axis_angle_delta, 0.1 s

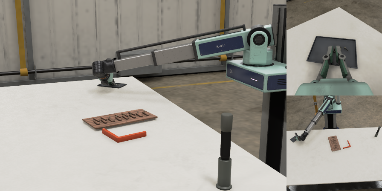R 639 -603 21, -49 -69 -53, -81 58 0, 8. Base. Camera 1272 1816 601, -31 -91 -26, -95 33 -1

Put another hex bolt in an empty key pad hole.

gripper: 0.0
base: 0.0 0.0 0.0
